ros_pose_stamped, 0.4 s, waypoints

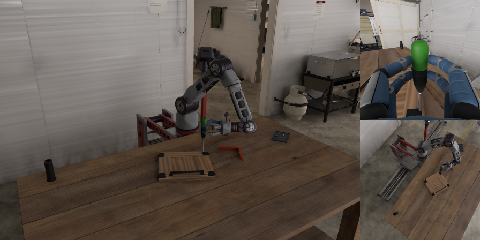R 712 -119 172, -51 -86 -1, -86 51 1, 24, tips 18 -20 146, 18 21 146, -18 20 145, -18 -20 146. Base. Camera 2023 -1037 881, -80 46 -38, 50 87 0
pose: {position: {x: 0.7115, y: -0.1194, z: 0.1719}, orientation: {x: 0.356, y: -0.616, z: 0.346, w: 0.612}}
gripper: {position: 0.0243}
thumb: {thumb_x: 0.0179, thumb_y: -0.0198, thumb_z: 0.1458}
index: {index_x: 0.0184, index_y: 0.0205, index_z: 0.1457}
middle: {middle_x: -0.0184, middle_y: 0.0200, middle_z: 0.1455}
ring: {ring_x: -0.0184, ring_y: -0.0205, ring_z: 0.1455}
base: {forward: 0.0000, left: 0.0000, turn_left: 0.000}

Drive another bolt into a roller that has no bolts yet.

pose: {position: {x: 0.7115, y: -0.1195, z: 0.1696}, orientation: {x: 0.357, y: -0.616, z: 0.345, w: 0.612}}
gripper: {position: 0.0096}
thumb: {thumb_x: 0.0175, thumb_y: 0.0103, thumb_z: 0.1298}
index: {index_x: 0.0194, index_y: -0.0225, index_z: 0.1197}
middle: {middle_x: -0.0174, middle_y: -0.0201, middle_z: 0.1225}
ring: {ring_x: -0.0174, ring_y: 0.0205, ring_z: 0.1215}
base: {forward: 0.0000, left: -0.0002, turn_left: 0.000}
